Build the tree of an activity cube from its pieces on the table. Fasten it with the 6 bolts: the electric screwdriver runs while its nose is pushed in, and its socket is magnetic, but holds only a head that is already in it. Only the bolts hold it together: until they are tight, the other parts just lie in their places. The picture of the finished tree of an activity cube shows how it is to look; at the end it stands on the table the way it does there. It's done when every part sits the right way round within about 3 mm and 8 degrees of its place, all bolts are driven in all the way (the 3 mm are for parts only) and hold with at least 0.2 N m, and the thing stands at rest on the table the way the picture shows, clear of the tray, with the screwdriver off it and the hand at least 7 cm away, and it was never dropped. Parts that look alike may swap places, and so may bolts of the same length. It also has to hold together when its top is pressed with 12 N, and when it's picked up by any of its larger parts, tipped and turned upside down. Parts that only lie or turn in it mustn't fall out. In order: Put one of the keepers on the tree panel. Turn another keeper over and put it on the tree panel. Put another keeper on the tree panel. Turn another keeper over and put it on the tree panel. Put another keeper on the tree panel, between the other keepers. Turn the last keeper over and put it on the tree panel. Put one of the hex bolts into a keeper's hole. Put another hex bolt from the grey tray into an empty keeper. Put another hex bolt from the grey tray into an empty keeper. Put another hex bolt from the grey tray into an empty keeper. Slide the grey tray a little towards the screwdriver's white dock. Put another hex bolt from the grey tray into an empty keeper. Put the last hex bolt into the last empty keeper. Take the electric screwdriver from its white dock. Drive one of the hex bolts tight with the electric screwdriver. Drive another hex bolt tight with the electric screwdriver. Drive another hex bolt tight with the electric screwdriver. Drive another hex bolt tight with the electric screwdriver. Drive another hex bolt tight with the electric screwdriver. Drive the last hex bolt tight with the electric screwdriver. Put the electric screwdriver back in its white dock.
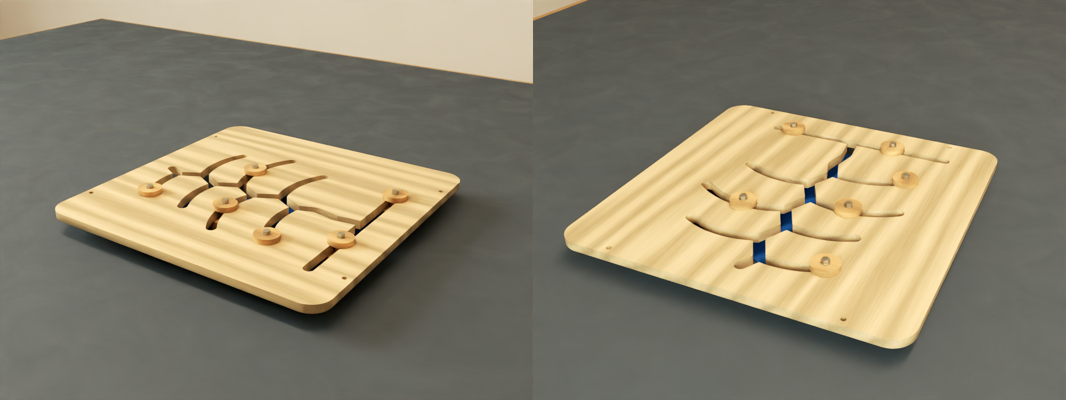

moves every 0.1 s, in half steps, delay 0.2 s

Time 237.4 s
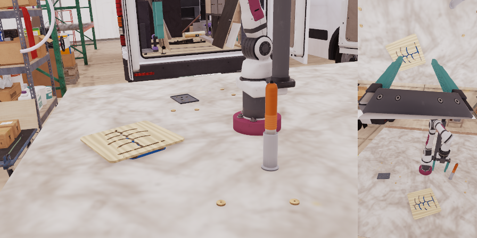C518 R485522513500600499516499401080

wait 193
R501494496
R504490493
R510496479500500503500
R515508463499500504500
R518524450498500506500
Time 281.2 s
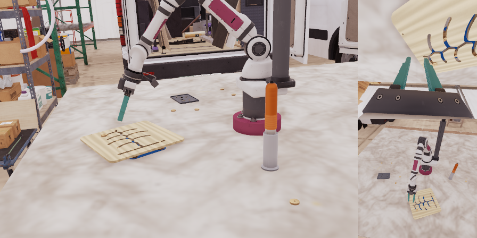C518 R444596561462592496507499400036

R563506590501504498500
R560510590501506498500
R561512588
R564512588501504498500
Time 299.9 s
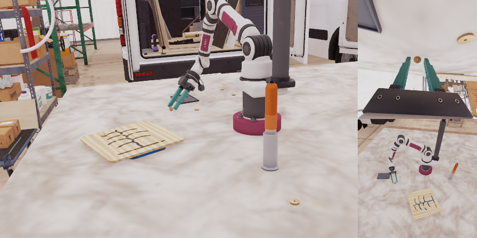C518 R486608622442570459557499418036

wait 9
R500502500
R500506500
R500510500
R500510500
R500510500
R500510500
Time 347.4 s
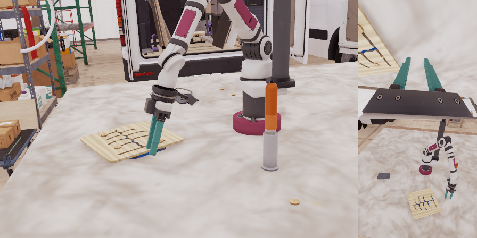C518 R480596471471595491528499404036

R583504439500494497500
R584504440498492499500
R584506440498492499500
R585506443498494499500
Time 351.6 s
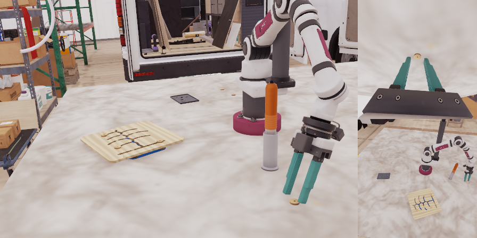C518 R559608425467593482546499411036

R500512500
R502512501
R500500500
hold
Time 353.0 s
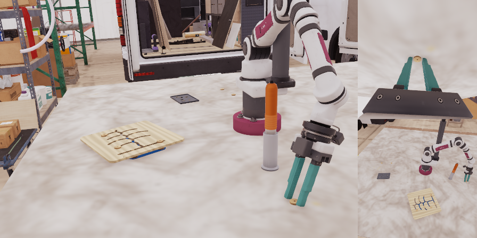C518 R559610425467593482546499411026

R500500500500500500495
hold
hold
hold
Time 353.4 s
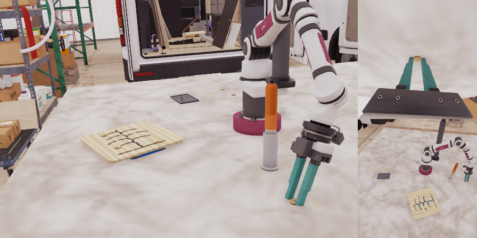C518 R559610425467593482546499411021

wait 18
R500498500
R500490500501502498500
R499482502504504493500
R493478505507508485500
R489476509510512479500
R486478514513514472500
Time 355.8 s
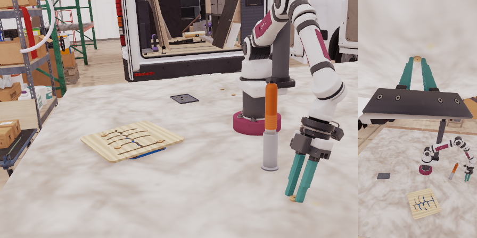C518 R559607426472595485543499410021

R483482517515516463500
R485486518516520456500
R483490520517522452500
R482494521516522450500
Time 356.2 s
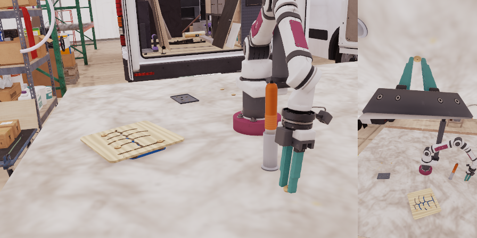C518 R556603429497600497532499405021

R482496521513520451500
R482500521510520451500
R482502521508522450500
R482504521507522448500
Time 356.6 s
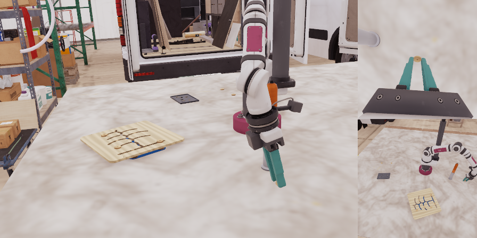C518 R552602434534594505516499401021

R482504521504522449500
R482506521501522449500
R483508520500520450500
R485510518499518455500
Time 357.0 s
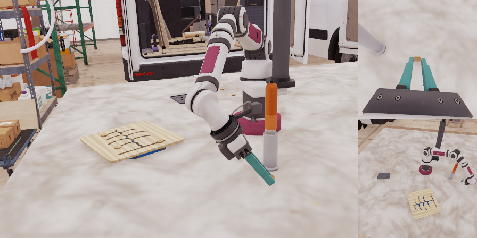C518 R548602438567574499499499400021

R486510517498516462500
R488510514497514466500
R490512512498512472500
R494514510497510479500
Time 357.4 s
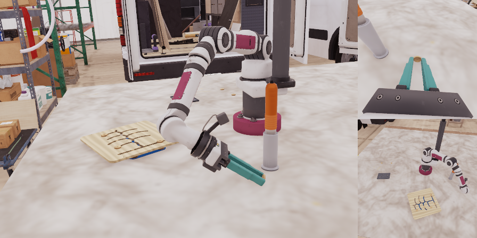C518 R544604442586550488486500401021

R496514507496508483500
R498512506499506489500
R499510502
hold
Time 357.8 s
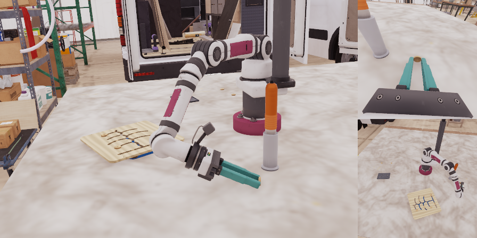C518 R543607444591538482480501402021

R500502500500500500500
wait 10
R500502500
R500504500
hold
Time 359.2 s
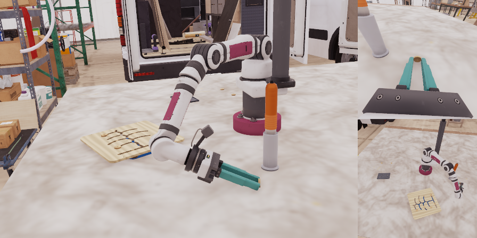C518 R543608443591538481480501402021

hold
R500502500
hold
R500502500
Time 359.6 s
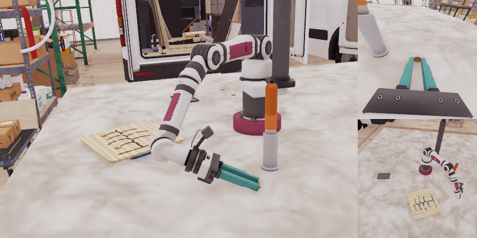C518 R543609444591538481480501402021

R500502500
R500502500
R500502500
hold
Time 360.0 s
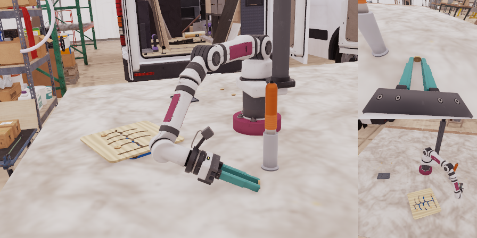C518 R543609444591537481480501402021

R500504500
R500504500500500500500
R500500500
hold
hold
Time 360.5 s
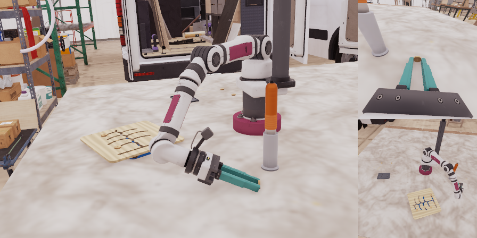C518 R543609444591537481480500402021

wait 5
R500500500500500500515
hold
hold
hold
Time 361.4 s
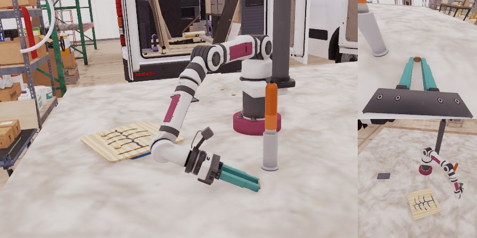C518 R543609444591537482480501402030

hold
R501500498500500506500
R503500500501500508500
R503498500502500513500
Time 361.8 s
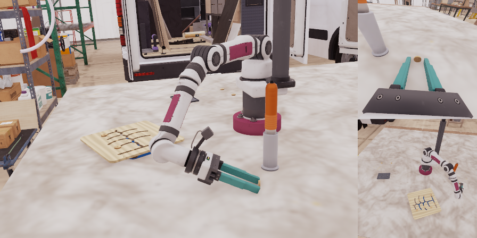C518 R543609443590539481480500402036

R503498500505500519500
R503496500507500526500
R503496500505500531500
R502496501506498534500
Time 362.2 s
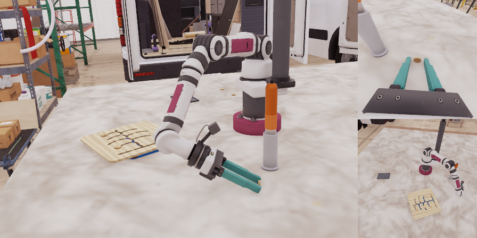C518 R544609443584551482479500402036

R503498500507498535500
R501500498507500535500
R500500500507500535500
R500500500507498535500
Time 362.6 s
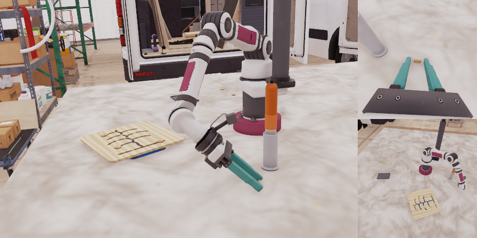C518 R544608443568572485479500402036

R500502500507498535500
R500502500507500535500
R500500500506500534500
R500500500506500534500
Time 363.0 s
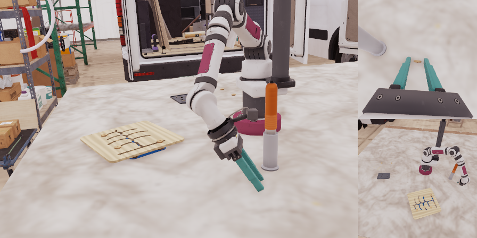C518 R545609443547588490480500402036

R500502500507500535500
R500502500507500535500
R500502500507500535500
R500502497507500535500
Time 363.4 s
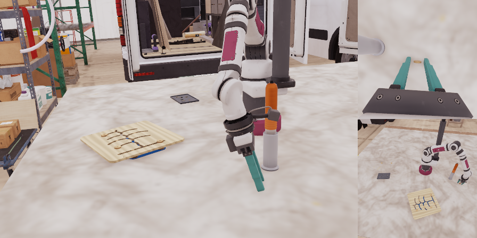C518 R545609444523597494480499402036

R500502497507500532500
R500500500506500534500
R500500500507500535500
R500498500507500535500
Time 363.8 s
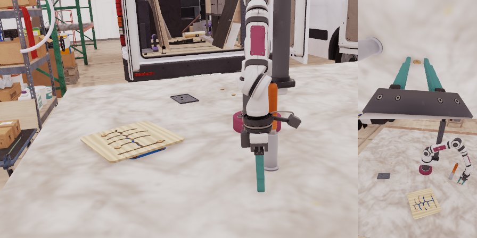C518 R544609443498600499481499402036

R500498500507500535500
R500498500506500534500
R499498502507500535500
R499498502507500535500
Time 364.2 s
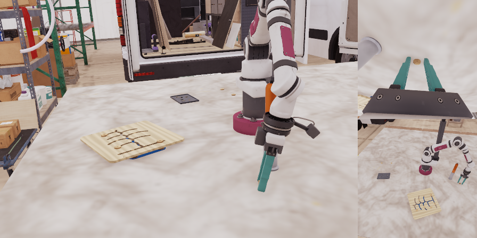C518 R545609443472596505481499402036

R500498500506500534500
R500498500506500534500
R500498500506500534500
R500500500505500528500
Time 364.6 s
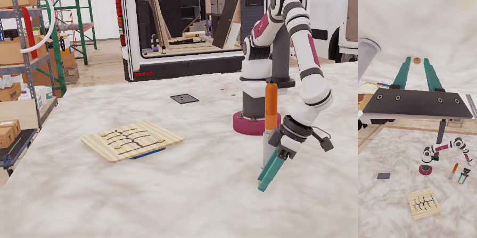C518 R544608443449585509481499402036

R500500500503500524500
R500500500503498518500
R500498500503498515500
R500498500502500510500
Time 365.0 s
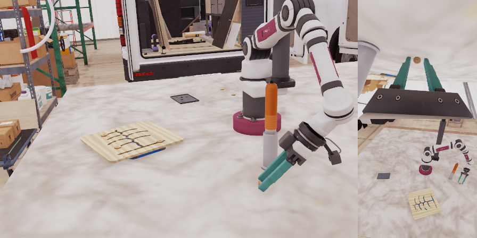C518 R545608443434574512481499402036

R500500500500500506500
R499502502500500503500
hold
hold
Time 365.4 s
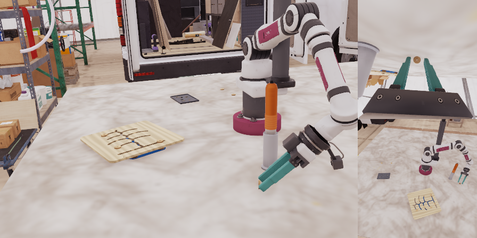C518 R545608443430570512481499402036

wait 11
R500504500
R503508500
R503508500
R502508501
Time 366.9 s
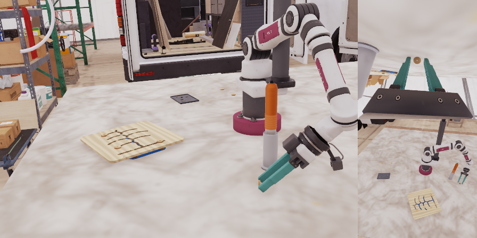C518 R545609443430570512481499402036

R502510501
R502512501
R500500500
hold
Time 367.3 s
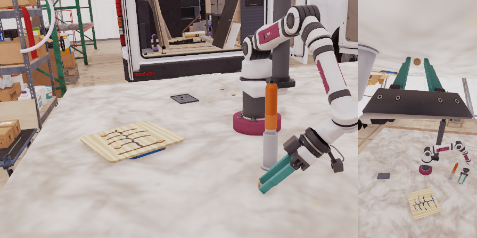C518 R545609443430570513481499402036

hold
hold
hold
R500500500500500500495
hold
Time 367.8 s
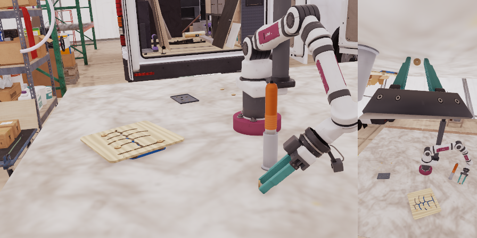C518 R545609443430570512481499402036

hold
R500500500500500500495
R500500500500500500495
R500500500500500500495
R500500500500500500495
